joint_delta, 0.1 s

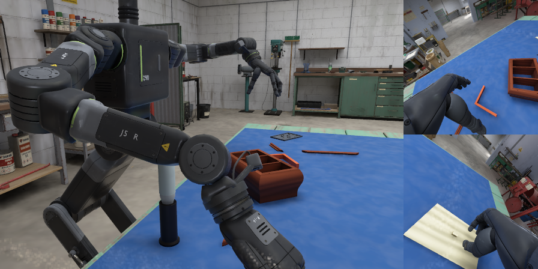R joints 53 65 -65 71 57 -43 37, 541 -535 68, 0 0 -100, 93 -36 0, 12, tips 15 27 125, 16 66 125, 6 44 75, -10 40 66, -22 39 60. L joints 62 91 -55 122 92 -55 26, 391 330 277, -5 -25 -97, -98 18 0, 96, tips 15 12 123, 21 -106 124, 4 -106 125, -13 -107 122, -28 -104 102. Torso joints 312. Base. Camera 571 -902 401, -33 91 -24, 94 33 -1

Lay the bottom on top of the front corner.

R492452497446480523501501t500500500i500501500m500501500r500500500l500500500 L500500500500501500500500 B500500500
